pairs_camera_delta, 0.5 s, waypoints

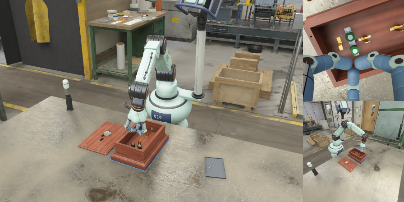R -75 153 1366, -8 80 59, 96 -10 27, 6, tips 0 -11 133, 10 5 133, -9 5 132. Base. Camera 907, 2 -89 -45

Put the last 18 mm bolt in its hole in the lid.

position x=+197 y=+43 z=-32 rotation rx=-5.1 ry=-17.9 rz=-12.9 grip=+1 thumb thumb_x=+0 thumb_y=+0 thumb_z=+0 index index_x=+1 index_y=+0 index_z=+0 middle middle_x=-1 middle_y=+0 middle_z=+0
